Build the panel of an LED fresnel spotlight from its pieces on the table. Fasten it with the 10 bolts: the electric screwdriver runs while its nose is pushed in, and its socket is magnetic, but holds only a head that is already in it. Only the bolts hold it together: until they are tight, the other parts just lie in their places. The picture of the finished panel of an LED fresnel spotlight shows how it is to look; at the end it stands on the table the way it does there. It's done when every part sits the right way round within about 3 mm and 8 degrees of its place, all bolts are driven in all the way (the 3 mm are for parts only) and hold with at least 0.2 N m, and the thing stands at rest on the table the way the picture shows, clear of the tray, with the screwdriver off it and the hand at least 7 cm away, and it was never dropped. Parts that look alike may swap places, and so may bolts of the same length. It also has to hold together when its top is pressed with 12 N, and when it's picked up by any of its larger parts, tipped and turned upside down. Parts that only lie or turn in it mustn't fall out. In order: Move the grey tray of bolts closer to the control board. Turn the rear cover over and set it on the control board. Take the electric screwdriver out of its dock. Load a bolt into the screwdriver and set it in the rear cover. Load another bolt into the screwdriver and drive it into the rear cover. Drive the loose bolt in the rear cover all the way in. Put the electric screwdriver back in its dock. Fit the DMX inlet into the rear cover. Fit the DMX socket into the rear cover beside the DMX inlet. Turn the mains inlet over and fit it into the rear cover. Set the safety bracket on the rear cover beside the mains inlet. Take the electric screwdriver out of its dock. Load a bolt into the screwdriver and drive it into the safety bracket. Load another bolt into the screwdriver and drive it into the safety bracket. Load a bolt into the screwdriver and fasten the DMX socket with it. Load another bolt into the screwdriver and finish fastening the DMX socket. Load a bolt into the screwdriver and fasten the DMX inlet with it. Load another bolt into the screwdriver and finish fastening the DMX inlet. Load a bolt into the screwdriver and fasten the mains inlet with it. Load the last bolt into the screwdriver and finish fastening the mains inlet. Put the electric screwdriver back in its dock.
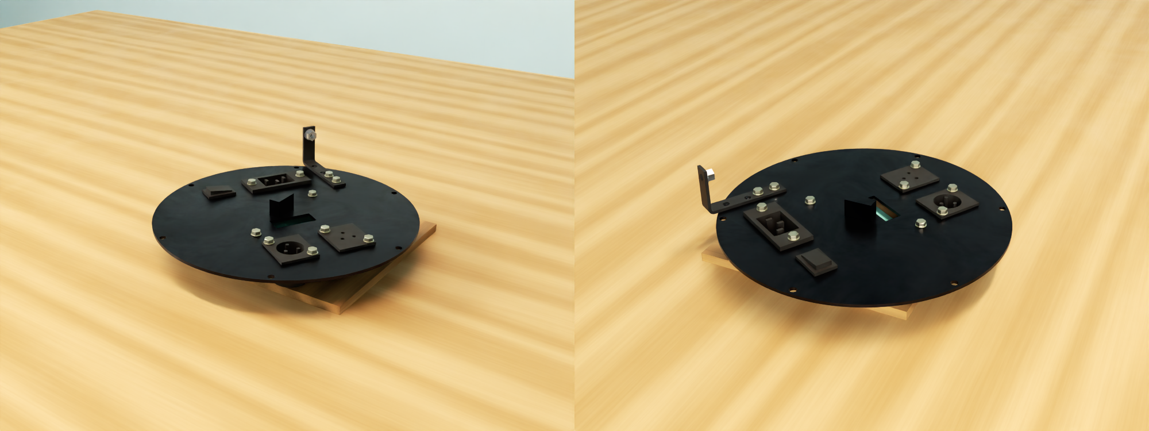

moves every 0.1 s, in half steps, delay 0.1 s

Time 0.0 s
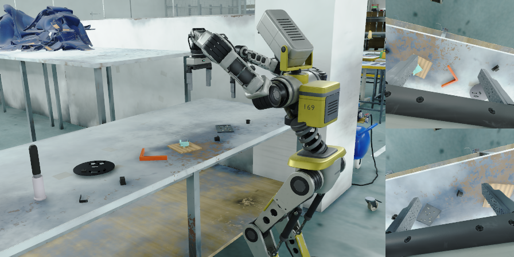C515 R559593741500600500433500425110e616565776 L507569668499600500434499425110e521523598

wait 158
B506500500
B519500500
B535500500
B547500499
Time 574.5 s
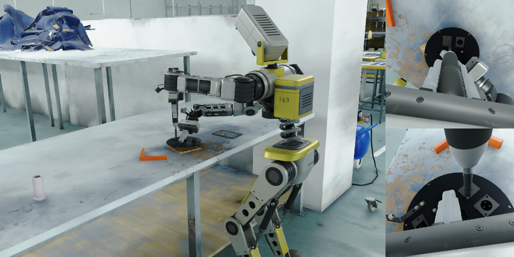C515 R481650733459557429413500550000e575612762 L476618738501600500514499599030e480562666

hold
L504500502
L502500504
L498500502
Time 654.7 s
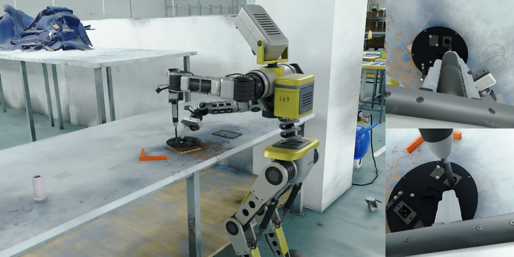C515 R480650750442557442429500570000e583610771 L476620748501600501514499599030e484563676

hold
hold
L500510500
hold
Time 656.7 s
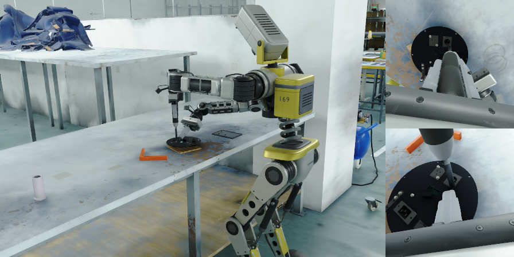C515 R480650750442557442429500570000e583610771 L476620748501600501513499599030e484564676

L500510500
hold
hold
L500510500
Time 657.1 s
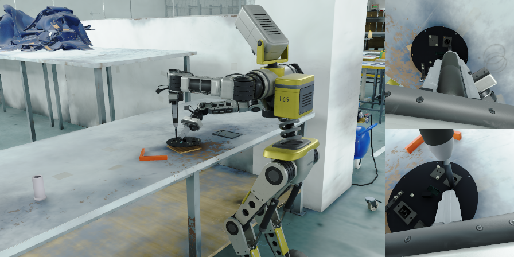C515 R480650750442557442429500570000e583610771 L476621748501600501513499599030e484564676

hold
L500510500
hold
L500510500
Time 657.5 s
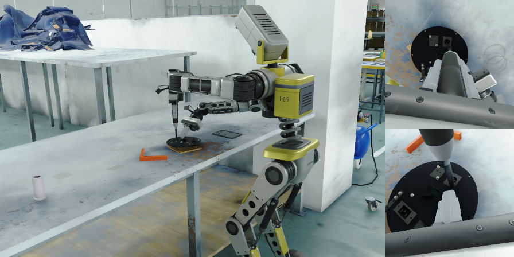C515 R480650750442557442429500570000e583610771 L476621748501600501513499599030e484564676

hold
hold
hold
hold
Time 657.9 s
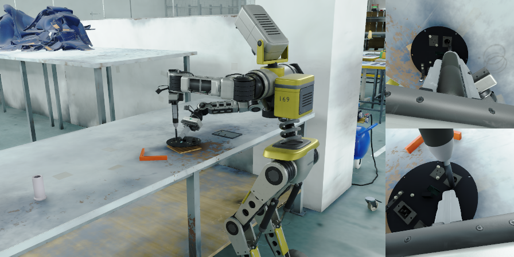C515 R480650750442557442429500570000e583610771 L476621748501600501513499599030e484564676

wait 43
L500508500
L500502498
L500496498
L500490500
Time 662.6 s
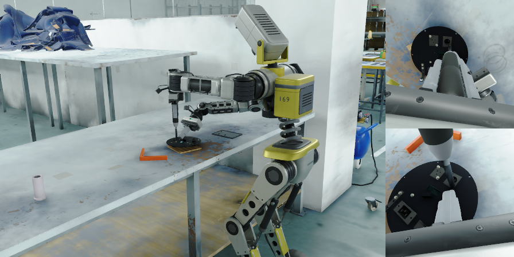C515 R480650750442557442429500570000e583610771 L476620748501600501514499599030e484564676

L500482500
L500476500
L500482500
R502504500 L500488500
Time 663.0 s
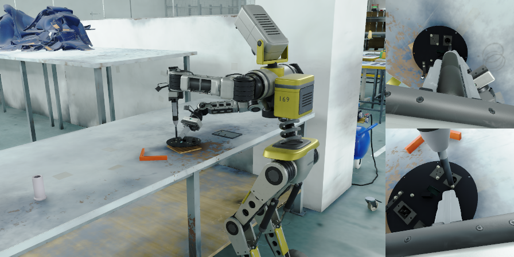C515 R480650750442557442429500570000e583610771 L476617748501600501514499599030e484562676

R502498500 L500486500
R506488503504498500514 L502482498
R515470512514494504510 L509472493
R529458526525488507500 L520464488
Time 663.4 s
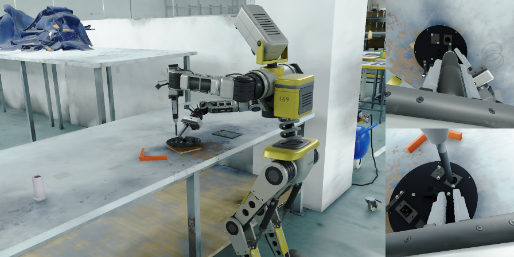C515 R481648751443559443428498570011e584609772 L476614747501600501513499599030e484561676

R545452542541478511500 L536460488
R560454555553470512500 L549464492
R571460565561462511500 L562470503
R579470568565456510500 L575478517
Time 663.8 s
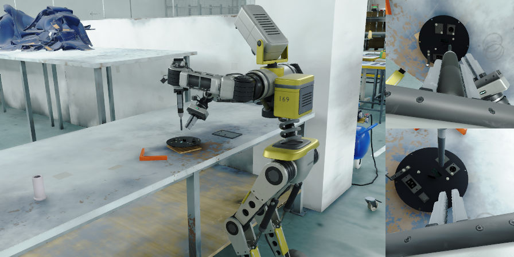C515 R492638761447572455419471550010e592603782 L485606746501600501513499599030e483557673

R580480570566452506500 L588486537
R578492570564450502500 L595490552e541486559
R579502568561446497500 L594496557
R579512566559444493500 L584498552
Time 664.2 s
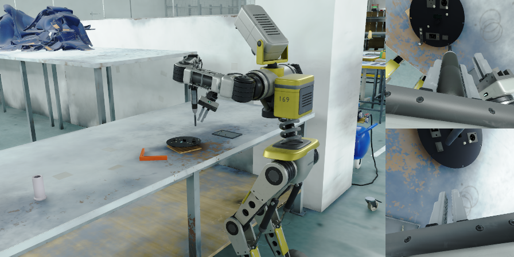C515 R512635778458588479411455491010e607592792 L507604756501600500514499599030e492554685

R579522568557444491500 L564500542
R578532570554442486500 L543502529
R576542571550444482500 L520502515
R569548567545448479500 L505500505
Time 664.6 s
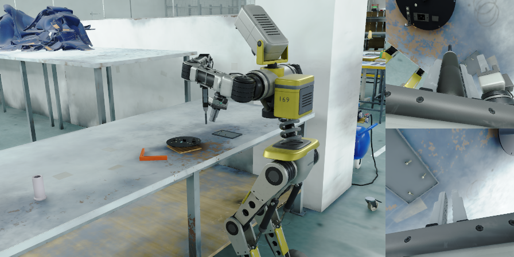C515 R529641793471596502423478440010e617587795 L517604763501600501514499599030e498554692

R556548553534456482500
R540542537524468485500
R524530521515482492500
R509518509506492497500
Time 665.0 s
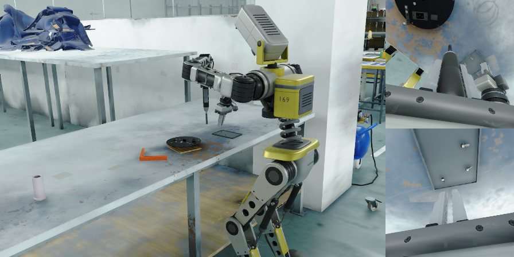C515 R538650802479597514439498421010e620587795 L517604763501600501514499599030e498554692

R504508502502498498500
R500502500
hold
hold
hold
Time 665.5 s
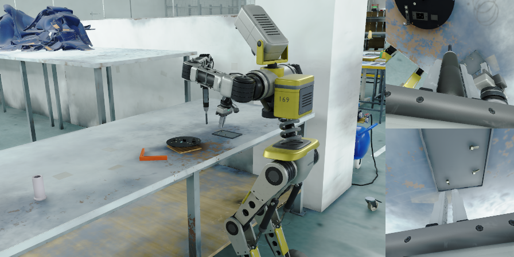C515 R538651803479597516440500420010e621588795 L517604763501600501514499599030e498554692

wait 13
R500502500500500500503
R500508500500498500500
R500514500500494500495
R498522500500494500500
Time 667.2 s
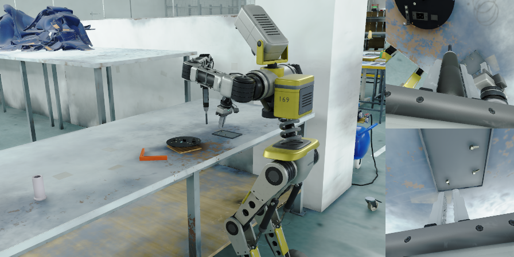C515 R538652803479597516441500419013e621588795 L517604763501600501514499599030e498554692

R498524500500494500500
R500520500
R500514500500498500500
R500510500
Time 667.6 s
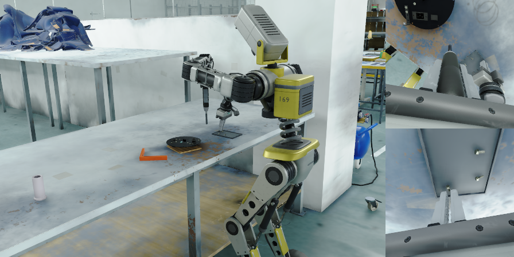C515 R538657803479597515444501417006e620590795 L517604763501600501514499599030e498554692

R500506498
hold
R500502498500500500494
hold
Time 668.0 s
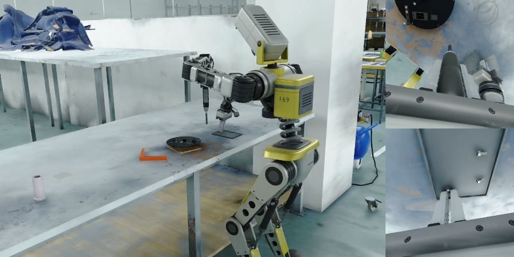C515 R538658803479597515444501417005e620590794 L517604763501600501514499599030e498554692

hold
hold
hold
hold
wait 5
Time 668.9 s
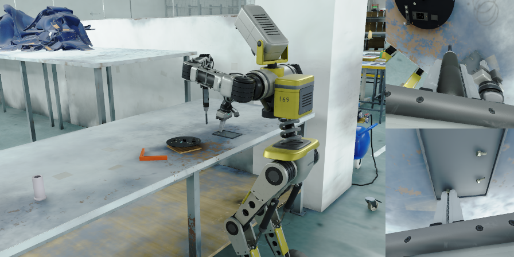C515 R538658803479597515444501417002e620590794 L517604763501600501514499599030e498554692

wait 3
R500498498
R500490498
R496480496496506504500
R493472491487516509500
R488468480478528514500
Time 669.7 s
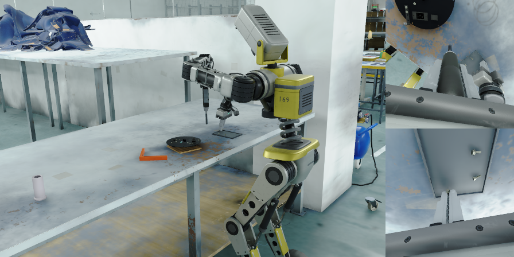C515 R537655802477597513442497419002e621589795 L517604763502600501514499599030e498554692

R483464470468538518500
R482466462457546521500
R481472457447554520500
R479476455442556515500
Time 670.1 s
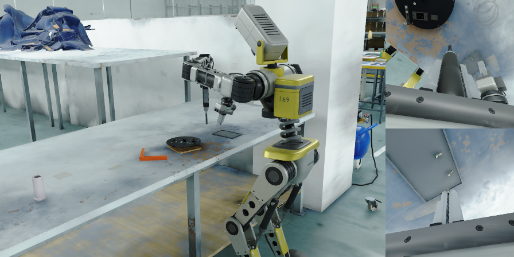C515 R534648795466594496422469445002e624589795 L517604763502600501514499599030e498554692

R477480453438554513500
R477482453437554509500
R477486453435552504500
R477492453434548500500
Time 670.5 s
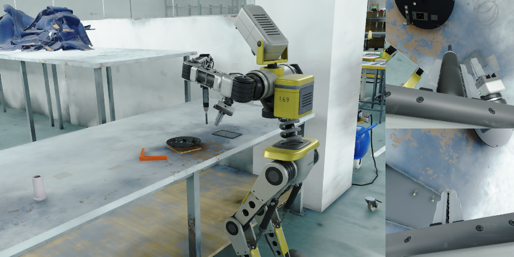C515 R529643785451583471414449501002e627592793 L517604763502600501514499599030e498554692

R479496455430544496500
R479500455429540492500
R481506455429536490500
R479508457435530488500
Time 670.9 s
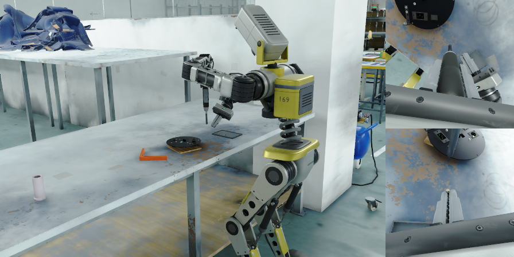C515 R524643775442564449421468552002e627598791 L517604763501600501514499599030e498554692

R477506459445522487500
R474504461461514491500
R476506465477508493500
R479504473488504497500
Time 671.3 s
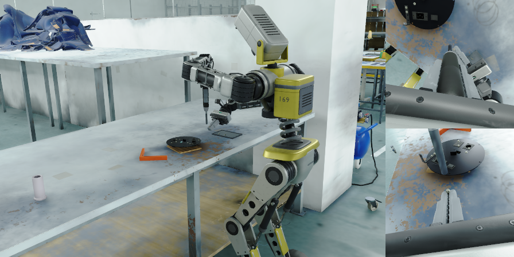C515 R519644765438547438429499570002e623606787 L517604763501600501514499599030e498554692

R486502484
R493502491
hold
hold
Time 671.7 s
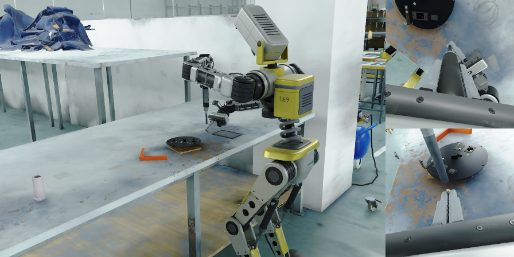C515 R517645762437546437429500571002e621607786 L517604763501600501514499599030e498554692

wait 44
L500504500
L498512500
L496518500
L496520498
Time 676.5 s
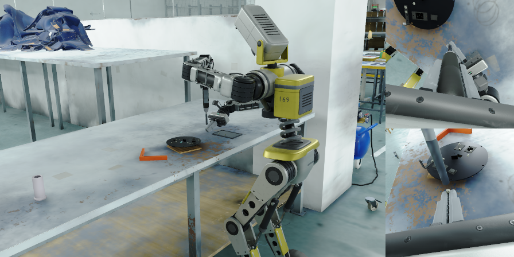C515 R517645762437546437429500571002e621607786 L516606763502600501514499599030e498555692

L498516498
L500508498
L500504500
L500502500
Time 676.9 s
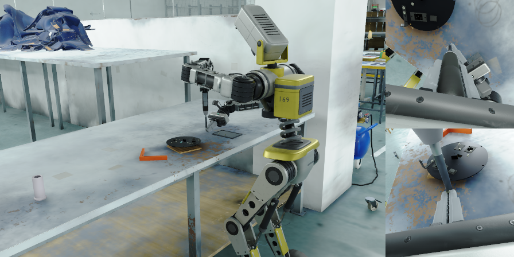C515 R517645762437546437429500571002e621607786 L516609762501600501514499599030e497556692

hold
hold
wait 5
L504500498
L506498497
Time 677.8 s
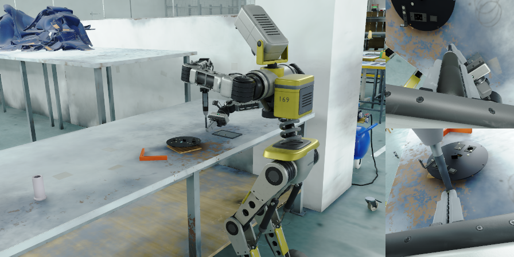C515 R517645762437546437429500571002e621607786 L516610762501600501514499599030e497556692

R500496500 L505498495
L505498495
R500498502 L502500496
L498502498
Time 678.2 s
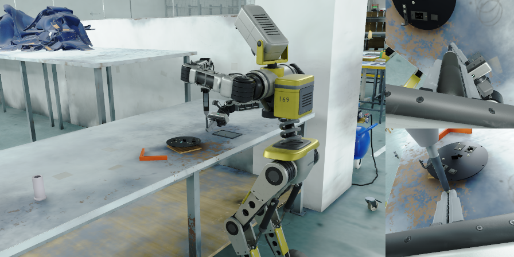C515 R517645762437546437429500571002e621607786 L517609761501600501514499599030e497556691

R500500500 L494502499
L494500499
L496500502
L499500506
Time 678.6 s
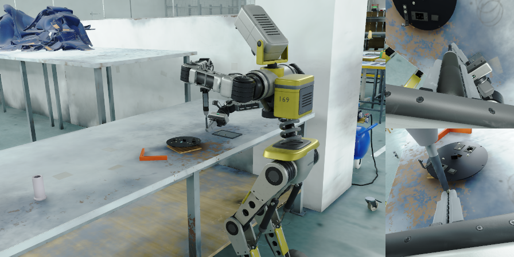C515 R516645763437546437429500571002e621607786 L516609761502600501514499599030e497556691

L501500506
L505500505
R500496500 L506500503500502500500
L506500501500508500500
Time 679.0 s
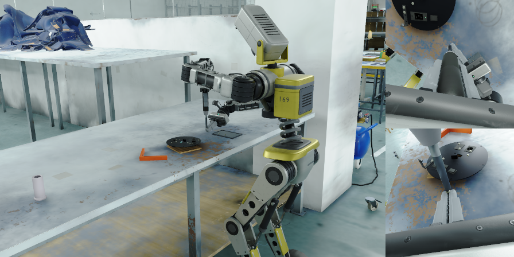C515 R517645763437546437429500571002e621607786 L517609762501600501514499599030e498556692

L502502496500544500500
L501502494500588500500
L497502494500610500500
L496502496500616500500
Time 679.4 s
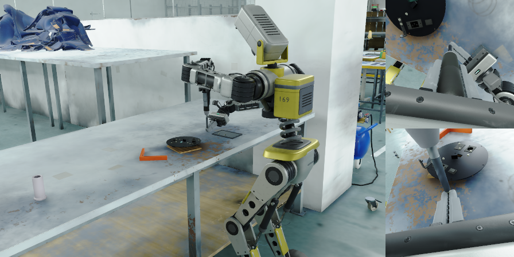C515 R517645762438546437429500571002e621607787 L517609762501600500555499583030e497557692

L494502499498614500500
L496502502498600500500
L500502500500524500500
L502502500500438500500
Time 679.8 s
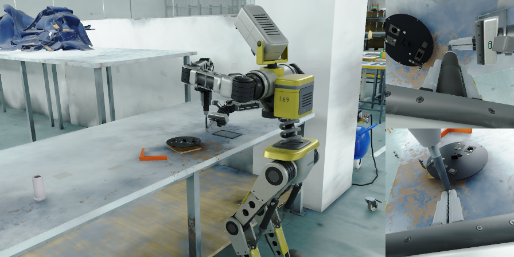C515 R517645762438546437429500571002e621607786 L516609762501600499596500527030e498558692

L502502500500394500500
L502502500500382500500
L500502500500382500500
L500502500500392500500
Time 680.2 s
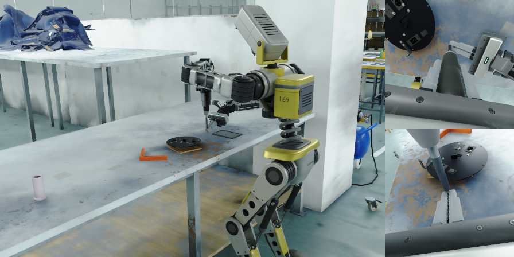C515 R516645763438546437429500571002e621607787 L517609762501600501553499585030e497557692

L500502502498430500500
hold
L500502500500496502500
hold
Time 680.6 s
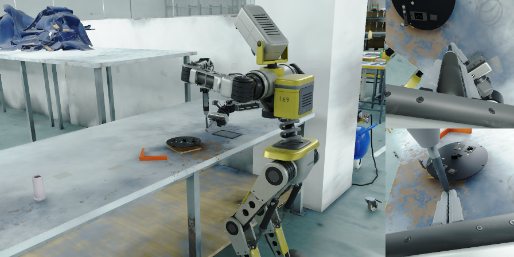C515 R516645762438546437429500571002e621607787 L517609762502600500514499599030e498557692

hold
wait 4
L498500500
L496500502
L496500504
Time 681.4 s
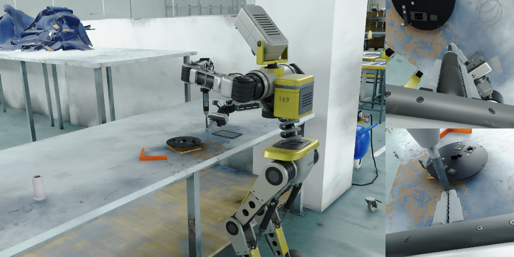C515 R516645762437546437429500571002e621607787 L516609762501600501514499599030e497556692

L498502502
R500500500 L498502498
L499502494
L501500494
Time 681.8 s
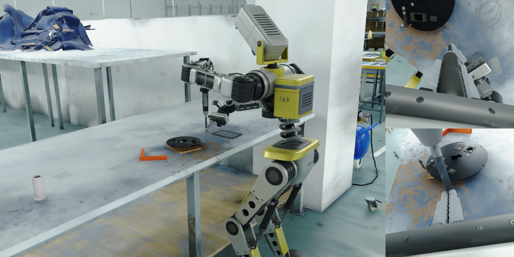C515 R516645762437546437429500571002e621607786 L516609762501600501514499599030e497557692

L505500495
L506500497
L506500501
L505500505
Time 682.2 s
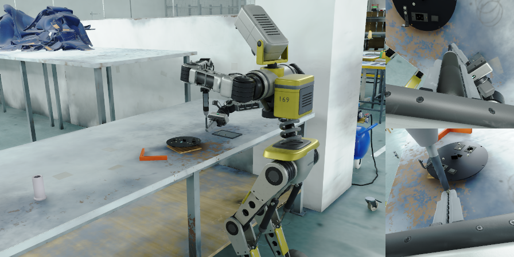C515 R516645762438546437429500571002e621607786 L517610761501600501514499599030e497556691

L505500507
R502498500 L501500506500502498500
L498500504500536498500
L494500501500580500500
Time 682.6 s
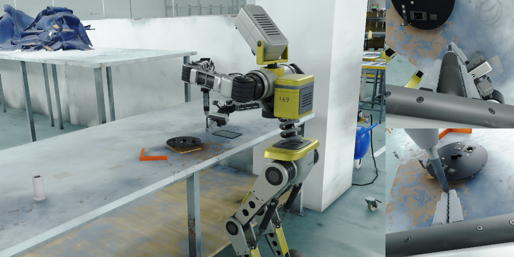C515 R517645763437546437429500571002e621607786 L517609762502600500518499598030e498556692

L494500499502608500500
L496500496502616500500
L498500496500614500500
L502500496500608502500
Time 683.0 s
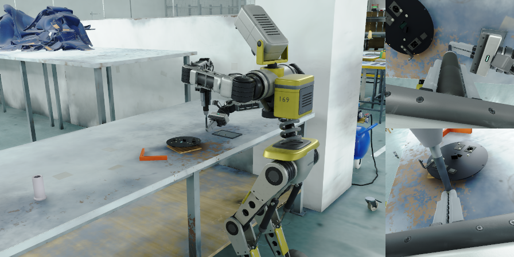C515 R517645762438546437429500571002e621607786 L516609762501600500588499547030e498558692

L502500498500542500500
L500500500500452500500
L500500500500398500500
R500498500 L500500500500384500500
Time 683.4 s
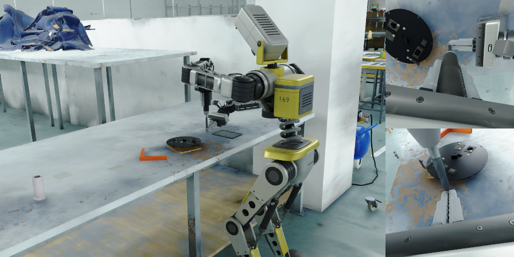C515 R517645763437546437429500571002e621607786 L517609762501600500580500560030e498558692

L502500500500386500500
L500500500500390500500
L500500500500422500500
L500500500500466500500
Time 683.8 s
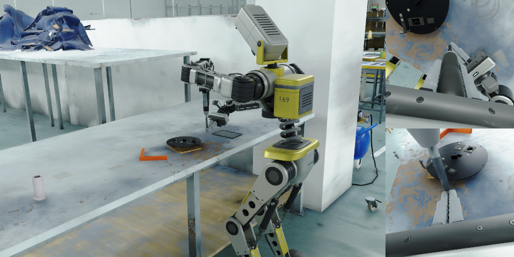C515 R517645763437546437429500571002e621607786 L517609762501600501521499598030e497557692

hold
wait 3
L500498500
L500494500
L500486498
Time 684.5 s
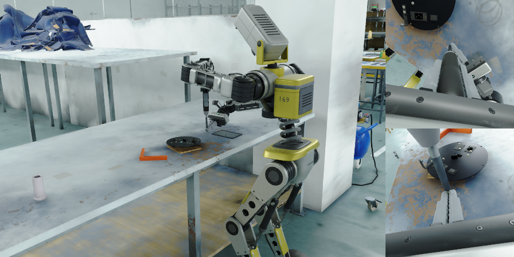C515 R517645763437546437429500571002e621607786 L517609762501600501514499599030e497556692

L502480500
L500478500
L500478500
R500502500 L498482500
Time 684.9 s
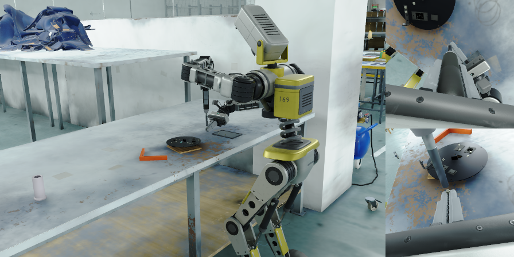C515 R517644763437546437429500571002e621607786 L517606762501600501514499599030e498555692

L500488502
L500492502
L500496500
hold
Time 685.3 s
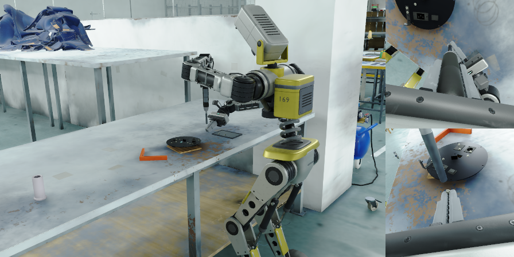C515 R517645763437546437429500571002e621607786 L517604762501600501514499599030e498554692

hold
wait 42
L500500500
L500504500
L498512502
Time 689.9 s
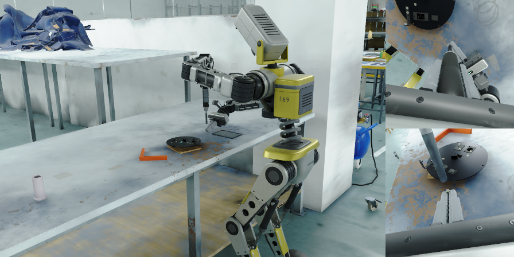C515 R517645763437546437429500571002e621607786 L517604762501600501514499599030e498554692

L497520506
L499522506
L500516502
L500508500
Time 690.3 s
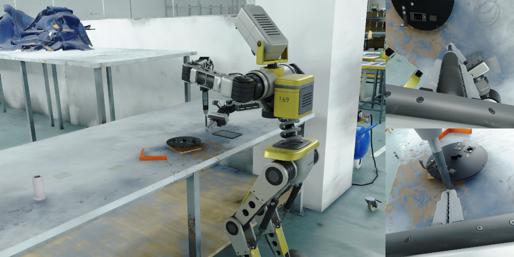C515 R517645763437546437429500571002e621607786 L516609763501600501514499599030e498556692

L500504500
L500502500
hold
R500498500
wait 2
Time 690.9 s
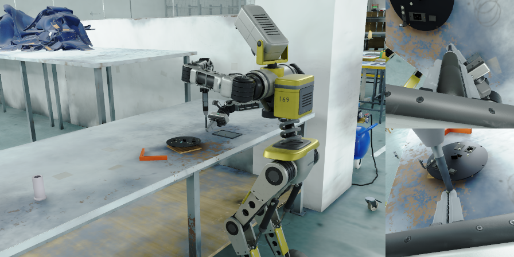C515 R517645763437546437429500571002e621607786 L516609763501600501514499599030e498557692

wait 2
L500500498
L502500496
L505502495
L507502495
L505500495
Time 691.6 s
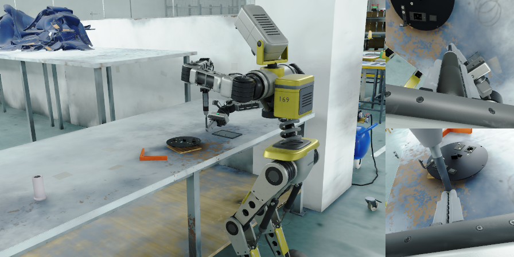C515 R517645763438546437429500571002e621607786 L517609762501600501514499599030e497557692

L500500496
L498500498
L496502500
hold
